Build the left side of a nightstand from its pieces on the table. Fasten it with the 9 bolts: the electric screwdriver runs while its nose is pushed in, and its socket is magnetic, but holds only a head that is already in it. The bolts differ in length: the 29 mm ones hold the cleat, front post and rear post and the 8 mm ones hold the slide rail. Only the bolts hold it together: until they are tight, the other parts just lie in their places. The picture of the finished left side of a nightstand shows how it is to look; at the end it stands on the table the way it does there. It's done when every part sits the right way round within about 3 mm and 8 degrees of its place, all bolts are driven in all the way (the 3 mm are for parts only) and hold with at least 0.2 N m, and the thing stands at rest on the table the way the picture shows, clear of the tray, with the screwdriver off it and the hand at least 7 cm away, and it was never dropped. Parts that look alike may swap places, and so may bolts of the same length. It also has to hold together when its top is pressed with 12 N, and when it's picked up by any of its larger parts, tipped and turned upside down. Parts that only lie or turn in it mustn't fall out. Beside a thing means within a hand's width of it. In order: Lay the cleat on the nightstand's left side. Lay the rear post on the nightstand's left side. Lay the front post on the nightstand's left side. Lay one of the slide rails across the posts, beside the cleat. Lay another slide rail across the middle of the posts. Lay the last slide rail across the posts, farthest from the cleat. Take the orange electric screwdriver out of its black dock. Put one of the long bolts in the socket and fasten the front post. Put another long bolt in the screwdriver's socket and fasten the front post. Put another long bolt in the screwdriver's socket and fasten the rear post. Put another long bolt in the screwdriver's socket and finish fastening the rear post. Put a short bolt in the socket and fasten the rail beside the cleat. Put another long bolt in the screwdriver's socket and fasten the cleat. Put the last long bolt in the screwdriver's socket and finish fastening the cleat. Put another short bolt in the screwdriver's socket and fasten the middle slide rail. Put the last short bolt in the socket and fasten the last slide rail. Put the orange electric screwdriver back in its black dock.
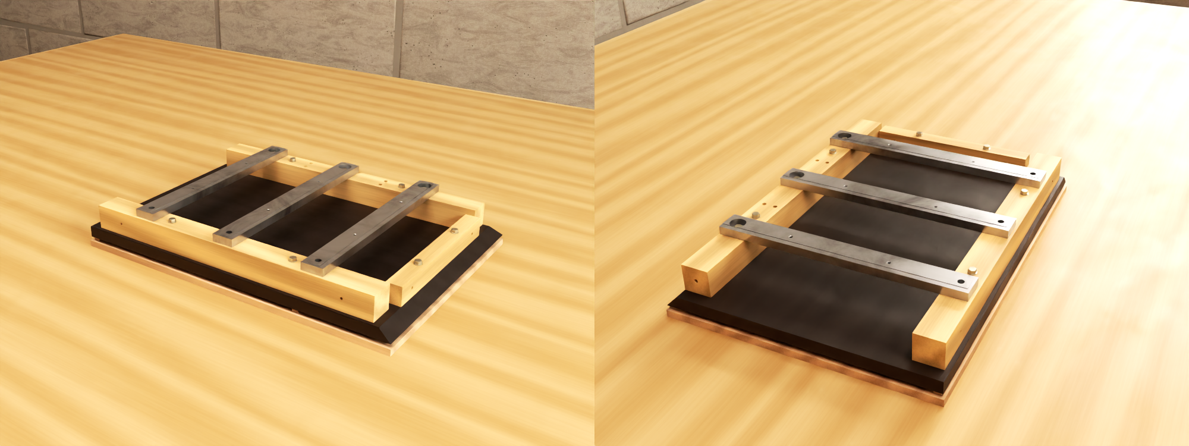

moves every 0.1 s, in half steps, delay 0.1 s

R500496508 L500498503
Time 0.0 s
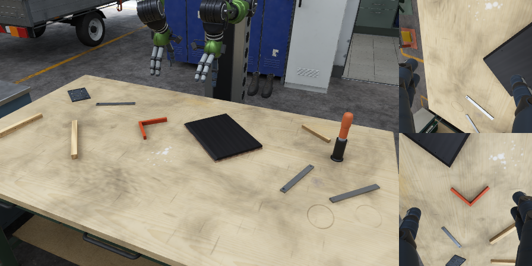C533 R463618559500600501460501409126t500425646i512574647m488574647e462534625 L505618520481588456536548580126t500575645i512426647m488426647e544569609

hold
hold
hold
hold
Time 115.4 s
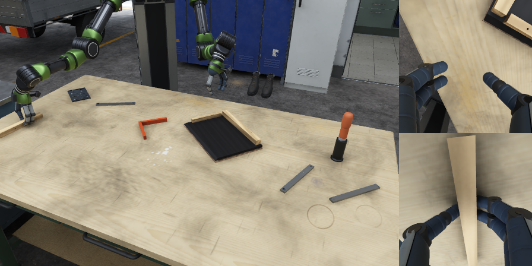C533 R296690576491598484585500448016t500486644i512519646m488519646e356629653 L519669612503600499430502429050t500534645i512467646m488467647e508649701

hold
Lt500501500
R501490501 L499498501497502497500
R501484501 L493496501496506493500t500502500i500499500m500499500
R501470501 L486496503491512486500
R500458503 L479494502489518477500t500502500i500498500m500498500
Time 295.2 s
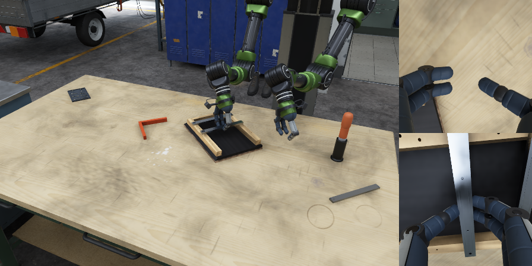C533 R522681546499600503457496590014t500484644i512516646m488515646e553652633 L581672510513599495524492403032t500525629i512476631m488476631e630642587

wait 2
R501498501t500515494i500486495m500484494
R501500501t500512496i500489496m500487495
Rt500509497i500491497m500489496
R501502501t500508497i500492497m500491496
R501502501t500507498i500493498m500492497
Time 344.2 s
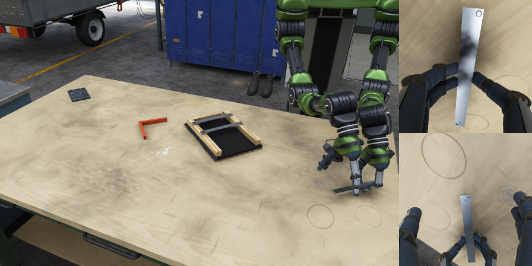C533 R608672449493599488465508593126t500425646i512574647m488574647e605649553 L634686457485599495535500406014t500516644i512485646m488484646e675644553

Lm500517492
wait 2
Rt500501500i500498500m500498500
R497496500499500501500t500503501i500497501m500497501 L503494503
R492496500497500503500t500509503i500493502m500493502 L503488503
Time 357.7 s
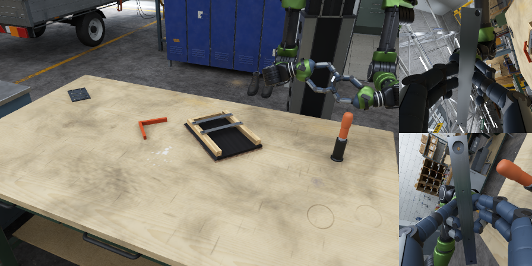C533 R625628537579520442456584469037t500472646i512527646m488527646e607647642 L630632542418474551454583468014t500516644i512485646m488485645e706643602

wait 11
Lm500514495
hold
hold
Lm500515494
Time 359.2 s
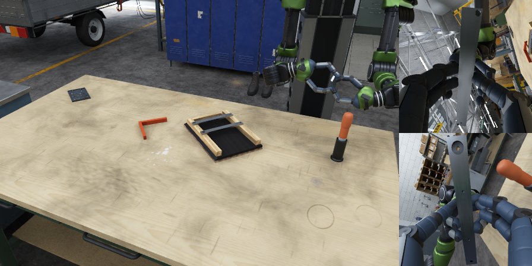C533 R625627537579520442456584469037t500472646i512527646m488527646e607647642 L630632542418474551454583468014t500516644i512485646m488485646e706643602

Lt500481491
hold
hold
R500498503
R499498504
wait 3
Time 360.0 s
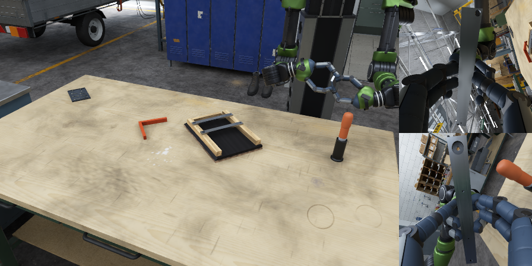C533 R624627537579520442456584469037t500472646i512527646m488527646e607647642 L630632542418474551454583468014t500516644i512485646m488485646e706643602

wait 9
Rt500505500i500495500m500495500
hold
Rt500502500i500499500m500499500
Rt500506498i500496499m500496499
Rt500506498i500496499m500495499
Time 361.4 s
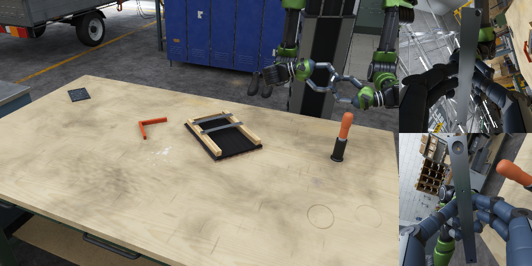C533 R624627537579520442456584469029t500477645i512523646m488523646e607647642 L630632542418474551454583468014t500516644i512485646m488485646e706643602

Rt500507498i500495499 Li500517492
hold
Rt500503500i500497500m500497500
Rt500502500
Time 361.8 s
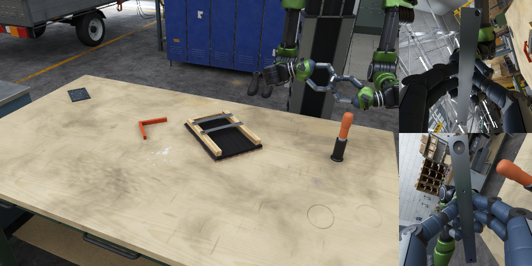C533 R624627537579520442456584469019t500483644i512519645m488518646e607647642 L630632542418474551454583468014t500516644i512485645m488485646e706643602

Rt500502500i500498500 Li500517493
hold
Rt500504499i500497499m500497499
hold
hold
Rm500497499
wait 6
Rt500505499i500497500m500496499
Rt500511496i500492498m500491497
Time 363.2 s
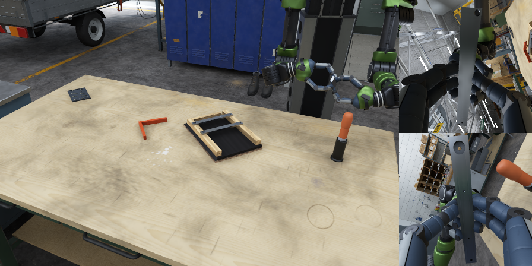C533 R624627537579520442456584469017t500483644i512517646m488517646e607647642 L630632542418474551454583468014t500516644i512485645m488485646e706643602

Rt500519491i500486495m500485494 Lt500483493i500515494m500512495
Rt500519491i500485494m500484494 Lt500493497i500506498m500505498
Rt500519491i500484494m500484494 Lt500501500i500499500m500499500
Lt500502500i500498500m500498500
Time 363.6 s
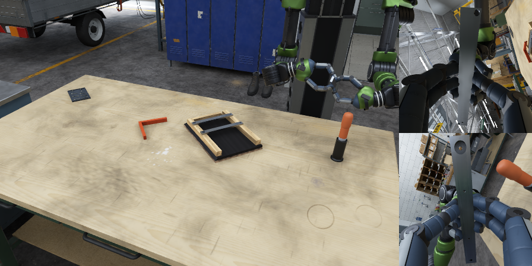C533 R624627537579520442456584469014t500485643i512517646m488516645e607647642 L630632542418474551454583468016t500517644i512484646m488485646e706643602

L503498503t500502500i500497500m500497500
Lt500503500i500496500m500496500
Lt500507500i500493500m500492500
Lt500509501i500493501m500492501
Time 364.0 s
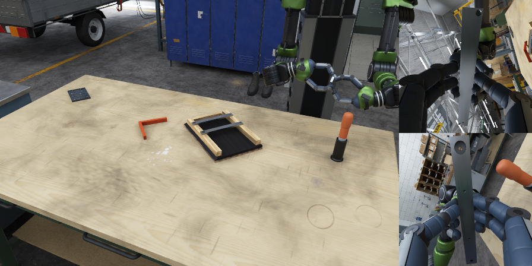C533 R624628537579520442456584469014t500486643i512517646m488517646e607647642 L630632542418474551454583468024t500522644i512480646m488480646e706643602

Rm500483494 Lt500507501
Rm500483493 Lt500502501
Lt500502500i500496500m500496500
L503500500t500504500i500493500m500494500
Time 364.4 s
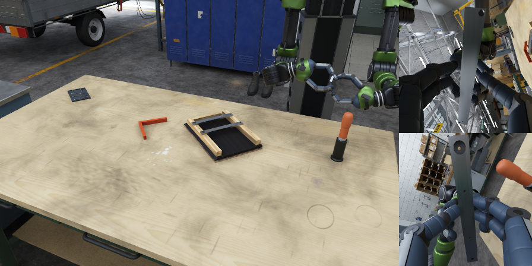C533 R624628537579520442456584469014t500486643i512517646m488517646e607647642 L630632542418474551454583468036t500528645i512475647m488474647e707643602

L504500499m500494500
Rm500482493 L516502493
L527506487t500502500
L540510477
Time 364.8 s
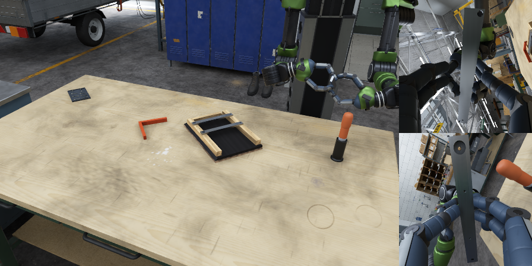C533 R624627537579520442456584469014t500486643i512517646m488517646e607647642 L632633541418474551454583468046t500532645i512469647m488469647e707643601

L548514472
L549514470
L545512474
L531508483
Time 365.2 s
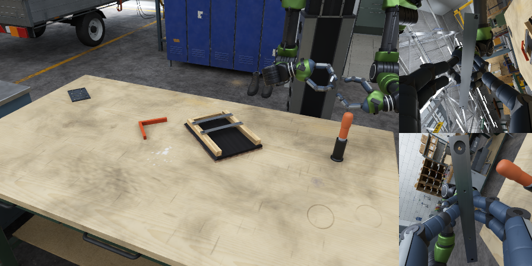C533 R624628537579520442456584469014t500486643i512517646m488517646e607647642 L639635536418474551454583468047t500533645i512469647m488469647e708642598

hold
L507500499
hold
hold
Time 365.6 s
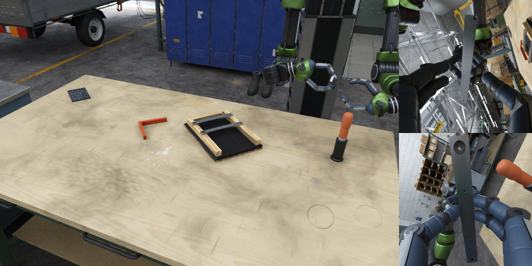C533 R624627537579520442456584469014t500486643i512517646m488517646e607647642 L641635535418474551454583468047t500533645i512469647m488469647e709642597

Rt500517493
hold
hold
Ri500483493
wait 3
R494500503501500501500
R487504501504502501500
